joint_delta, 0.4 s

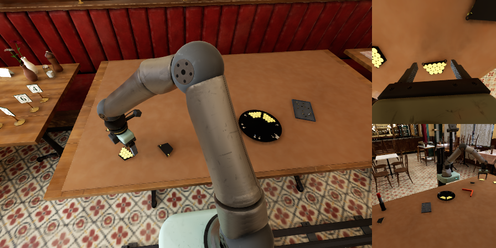R joints -14 39 37 103 -30 49 -66, 423 345 37, 0 0 -100, -74 -67 0, 86. Torso joints 405. Base. Camera 9 141 652, 63 -7 -77, -12 -99 0

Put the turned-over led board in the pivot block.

R439467429495572495776464 B500500500
